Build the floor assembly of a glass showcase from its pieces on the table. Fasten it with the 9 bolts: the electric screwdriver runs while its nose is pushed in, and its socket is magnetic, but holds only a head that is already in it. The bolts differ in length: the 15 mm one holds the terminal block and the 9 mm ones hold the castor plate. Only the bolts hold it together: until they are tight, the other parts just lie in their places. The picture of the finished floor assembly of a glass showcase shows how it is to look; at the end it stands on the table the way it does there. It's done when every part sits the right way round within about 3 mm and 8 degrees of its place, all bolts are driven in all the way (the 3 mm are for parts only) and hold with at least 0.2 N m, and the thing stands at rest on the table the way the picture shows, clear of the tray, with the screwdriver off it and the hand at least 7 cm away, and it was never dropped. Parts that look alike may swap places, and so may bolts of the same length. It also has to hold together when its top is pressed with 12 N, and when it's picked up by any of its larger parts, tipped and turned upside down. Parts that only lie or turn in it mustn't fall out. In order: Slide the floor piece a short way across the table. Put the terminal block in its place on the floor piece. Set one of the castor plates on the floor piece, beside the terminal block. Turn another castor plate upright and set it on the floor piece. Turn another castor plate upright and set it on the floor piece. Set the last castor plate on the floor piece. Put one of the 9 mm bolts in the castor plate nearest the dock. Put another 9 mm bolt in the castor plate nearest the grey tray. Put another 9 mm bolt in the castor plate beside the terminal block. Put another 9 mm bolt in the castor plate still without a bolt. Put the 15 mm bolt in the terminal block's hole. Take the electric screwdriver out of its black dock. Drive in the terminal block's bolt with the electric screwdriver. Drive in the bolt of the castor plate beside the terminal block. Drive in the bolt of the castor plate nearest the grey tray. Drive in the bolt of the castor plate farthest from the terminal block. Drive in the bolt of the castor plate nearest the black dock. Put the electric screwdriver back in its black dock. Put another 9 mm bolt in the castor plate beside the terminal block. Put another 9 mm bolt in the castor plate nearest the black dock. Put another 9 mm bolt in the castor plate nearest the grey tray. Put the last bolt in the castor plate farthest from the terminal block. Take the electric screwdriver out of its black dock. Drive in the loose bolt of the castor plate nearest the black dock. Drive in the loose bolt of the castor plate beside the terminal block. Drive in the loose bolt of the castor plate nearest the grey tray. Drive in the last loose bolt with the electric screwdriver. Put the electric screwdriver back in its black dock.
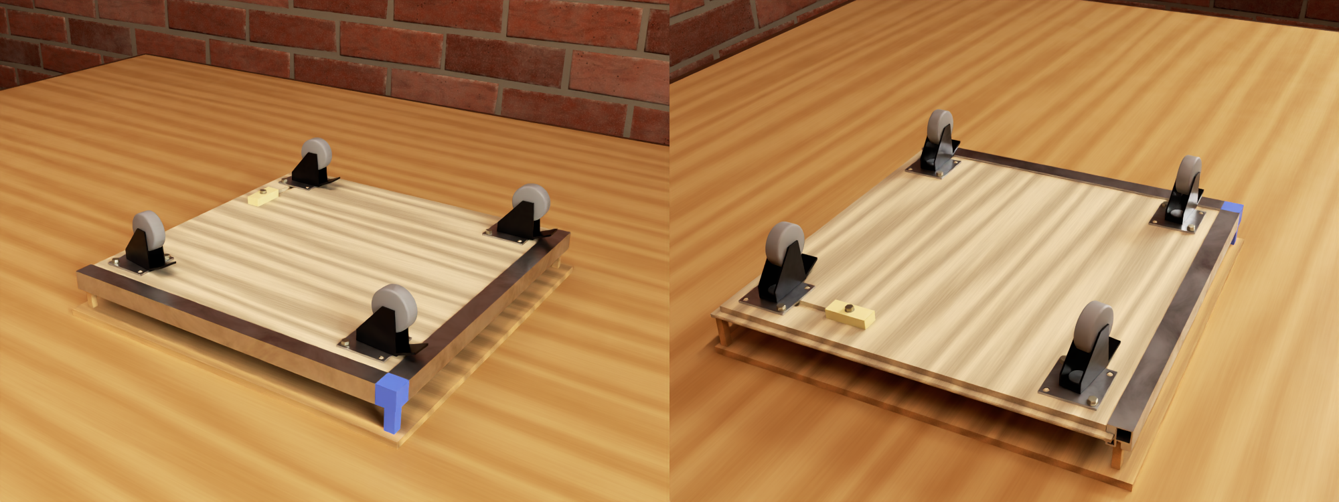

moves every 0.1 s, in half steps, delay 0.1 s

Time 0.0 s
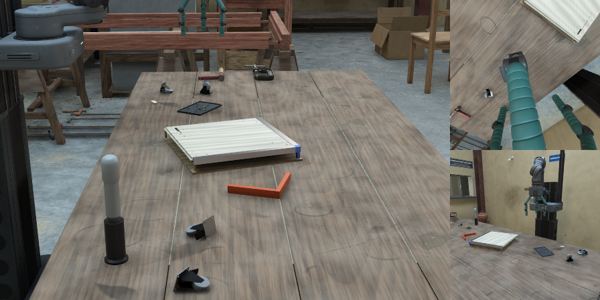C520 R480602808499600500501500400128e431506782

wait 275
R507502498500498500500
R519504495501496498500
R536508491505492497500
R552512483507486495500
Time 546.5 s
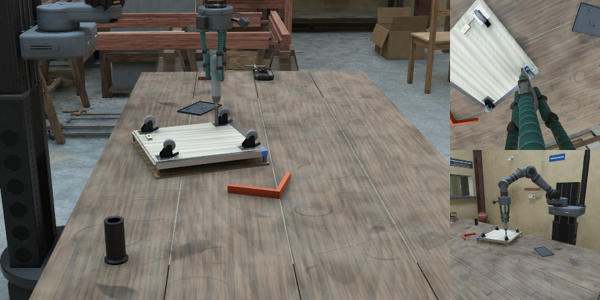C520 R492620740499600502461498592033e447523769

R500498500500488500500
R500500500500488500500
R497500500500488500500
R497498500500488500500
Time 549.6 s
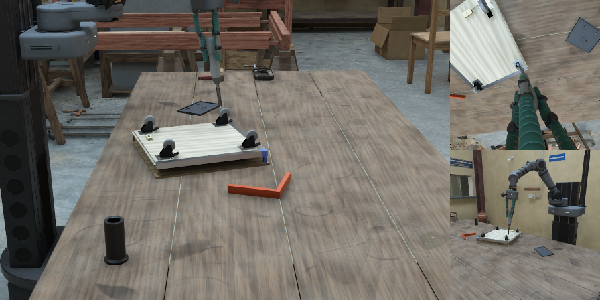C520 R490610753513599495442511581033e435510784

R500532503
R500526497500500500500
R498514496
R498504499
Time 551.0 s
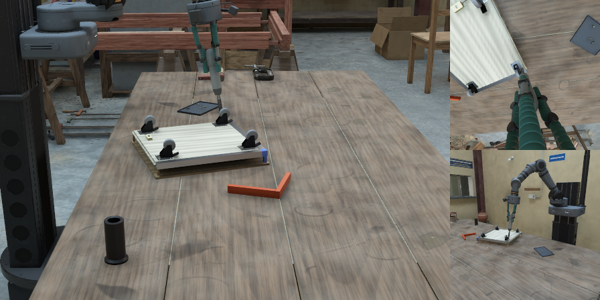C520 R489618754515599494441514580033e437512784

hold
hold
R498496499
hold
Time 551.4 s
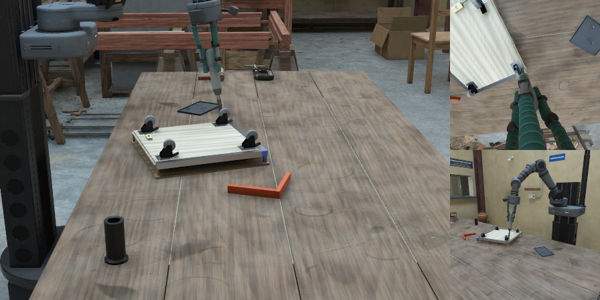C520 R490618754514599494441514580033e437512784

hold
hold
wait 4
R500498500
hold
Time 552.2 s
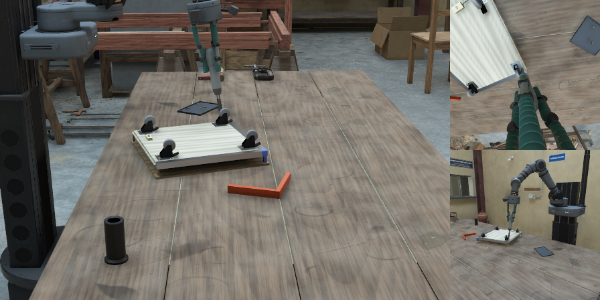C520 R489618754514599494441514580033e437512784

hold
hold
R500498500
R504502495
R506506492499500502500
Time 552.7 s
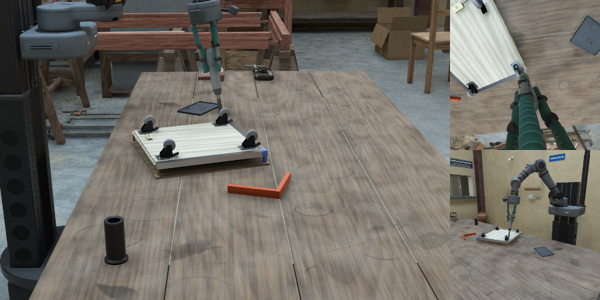C520 R490618754514599494441514580033e437512784

R505506494
R504504498
R502502501
R499502502
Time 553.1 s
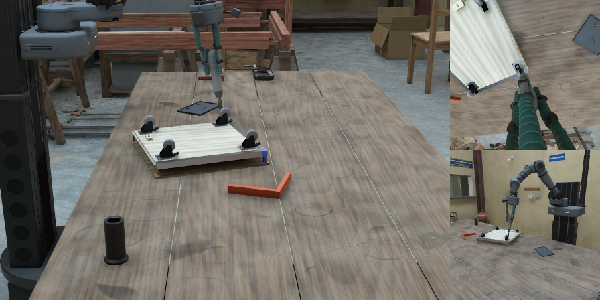C520 R491620753513599493441513580033e439513783

hold
R499500502
R499500502
hold
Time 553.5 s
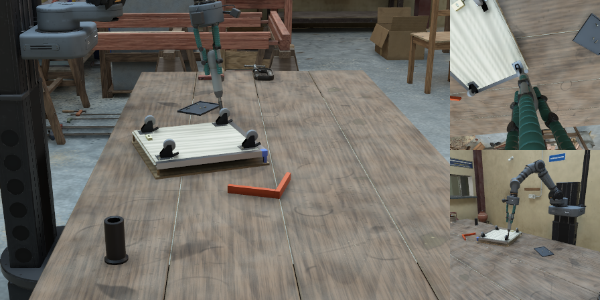C520 R491620753514599493441514580033e438513784

R496500502
R497500500502500501500
R507498495505500507500
R516496493506500512500
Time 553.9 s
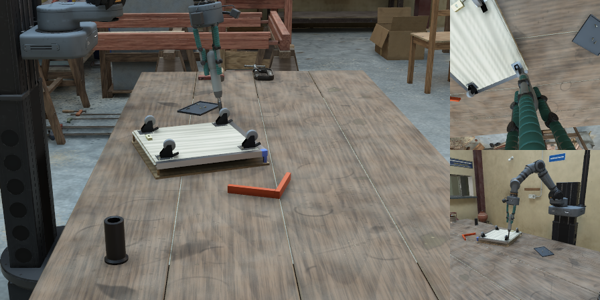C520 R490620753514599494441513580033e438513783

R520498491507500513500
R520500491507500513500
R522500489506500512500
R519500492505500509500
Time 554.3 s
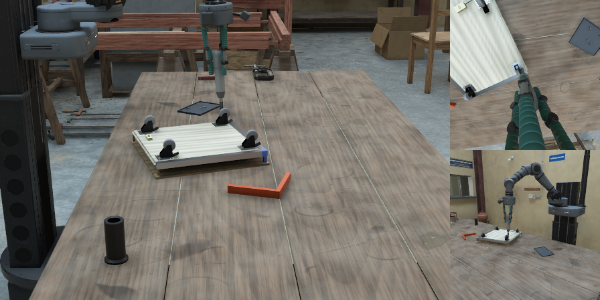C520 R494620751503600499440503580033e446519778

R511500496503500505500
R504498498
hold
hold
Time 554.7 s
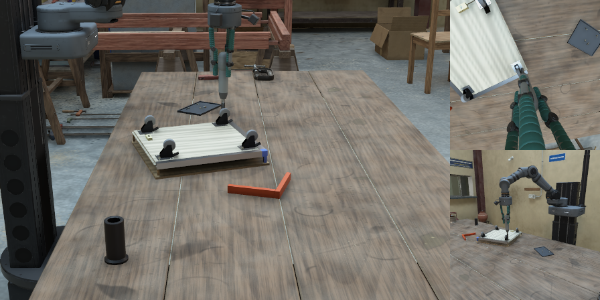C520 R497620750497600501440497580033e450524775

hold
hold
hold
R500502500
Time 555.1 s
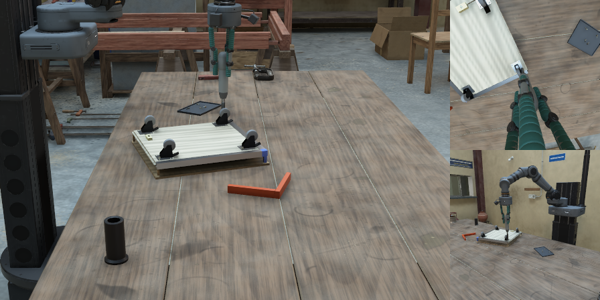C520 R497620750498600501440498580033e450524775

R500506500
R500508500
R500510500
hold
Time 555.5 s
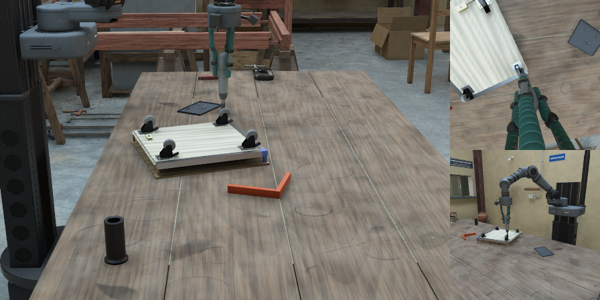C520 R497621750498600501440498580033e450524774

hold
R500508500
hold
R502508501
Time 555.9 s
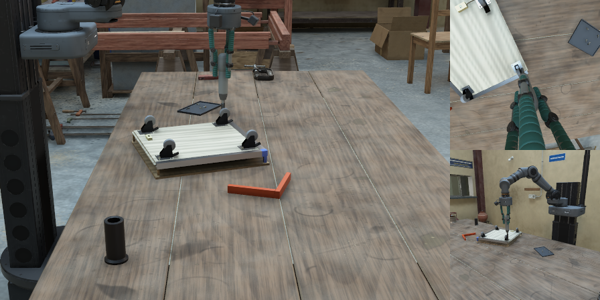C520 R497621750498600501440498580033e450524774

hold
R502508501
hold
R500508500
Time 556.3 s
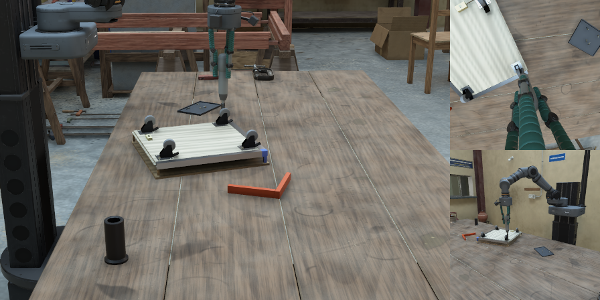C520 R497621750498600501440498580033e451524774

hold
R500510500
hold
hold
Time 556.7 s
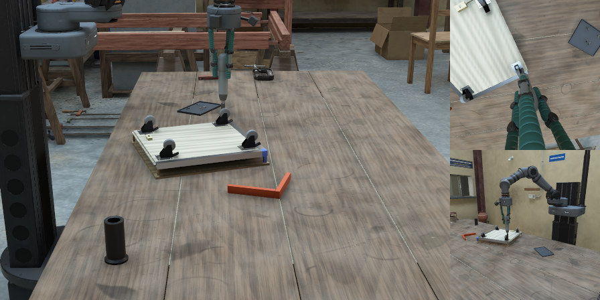C520 R497622750498600501440498580033e451524774

hold
hold
hold
R502510501
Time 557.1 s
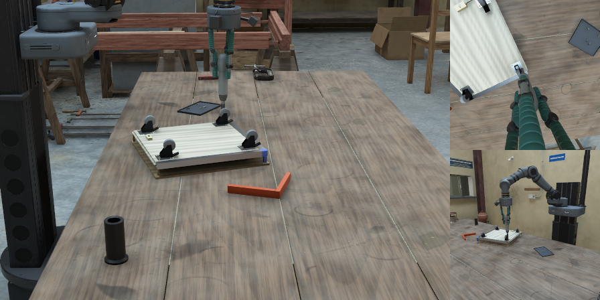C520 R497622750498600501440498580033e450524774

hold
hold
hold
hold
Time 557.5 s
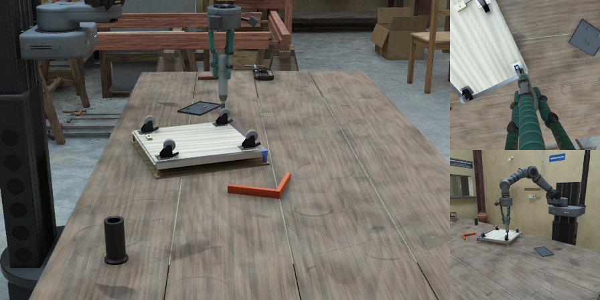C520 R497622750498600501440498580033e451525774

hold
hold
R500510500
hold
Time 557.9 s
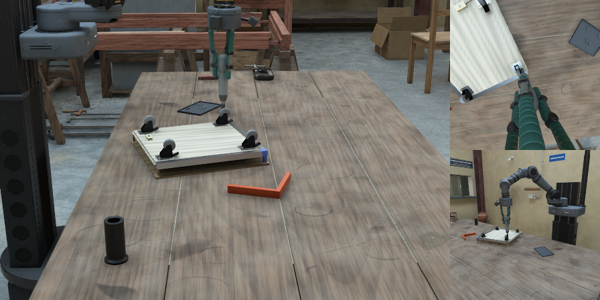C520 R497622750498600501440498580033e451525774

hold
hold
hold
hold
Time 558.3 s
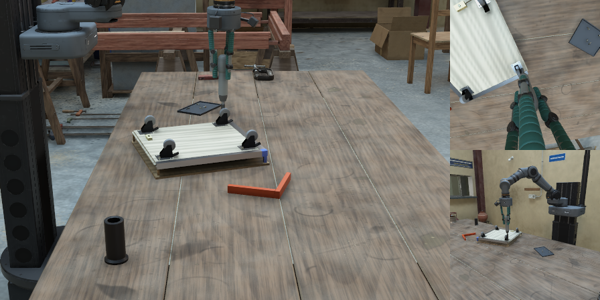C520 R497622750498600501440498580033e451525774

hold
R500510500
hold
hold
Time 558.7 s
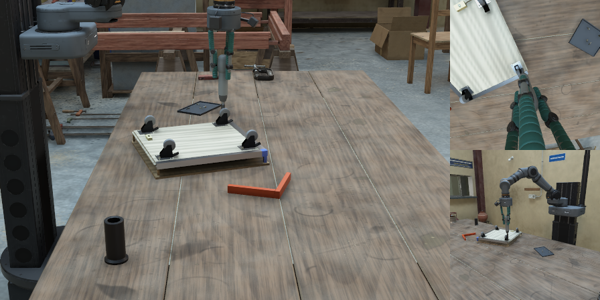C520 R497622750498600501439498579033e451525774

hold
hold
hold
hold
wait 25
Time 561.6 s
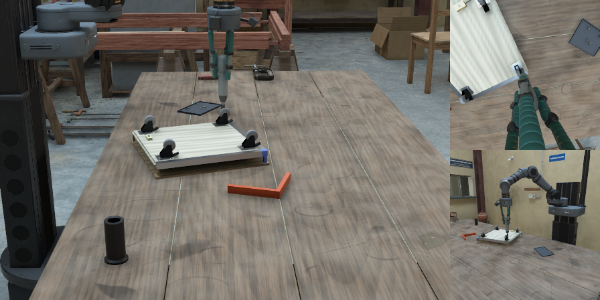C520 R497622750498600501440498580033e451525774

hold
hold
hold
hold
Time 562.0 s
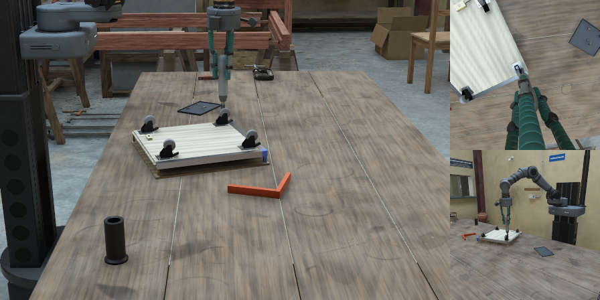C520 R497622750498600501440498580033e451525774

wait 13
R503508500
R503504500
R501496498
R500486500
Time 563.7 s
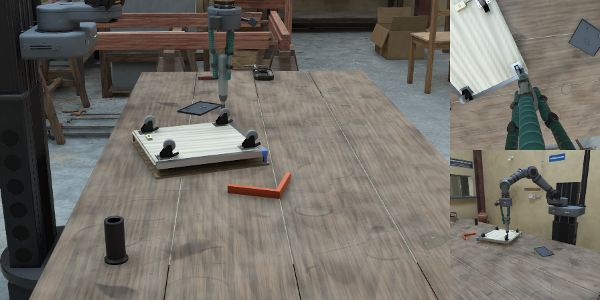C520 R497622750498600501440498580033e451525774

R500474500
R502452501
R500444500
R500448500
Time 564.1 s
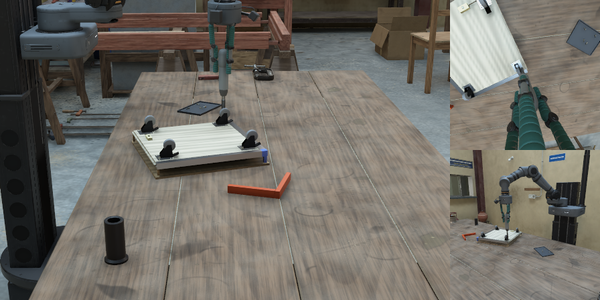C520 R497616750498600501440498580033e449522775

R500460500
R497472500
R499484502
R500492500
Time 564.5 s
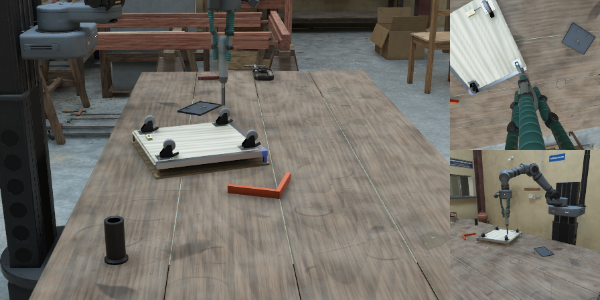C520 R497607750498600501440498580033e447520775

hold
hold
hold
B500499500
B500493500
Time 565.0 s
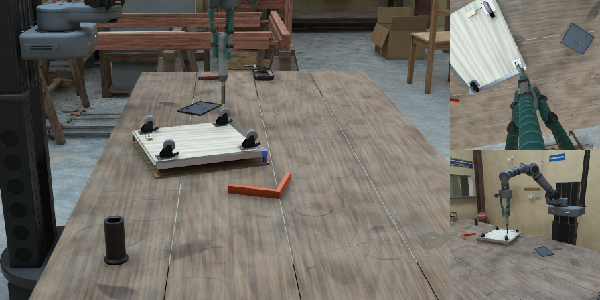C520 R497607750498600501440498580033e447520775

B500484500
B500474500
B500465500
B500457500
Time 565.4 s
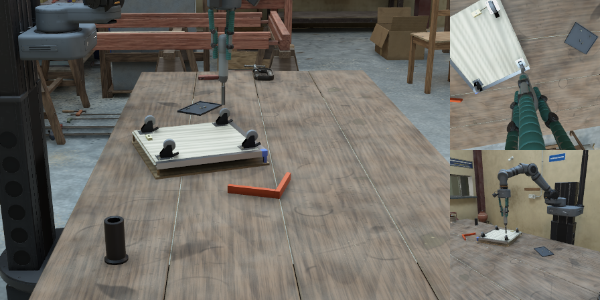C520 R497606744498600501440498580033e447519769

B500450500
B501444501
B501439501
B500436500
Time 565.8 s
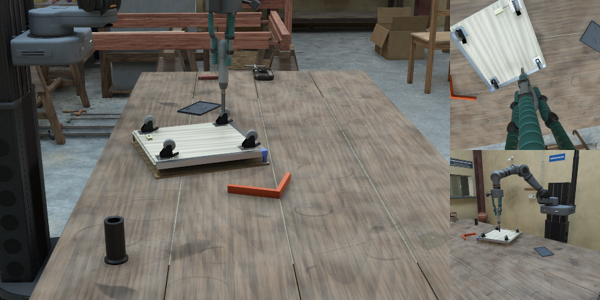C520 R498606722498600501440498580033e448519747

B500434500
B500432500
B500433501
B500435501
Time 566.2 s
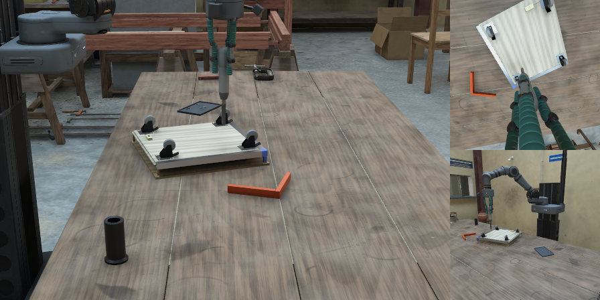C520 R498606697498600501440498580033e448520718

B500438500
B500442500
B500448500
B500455500
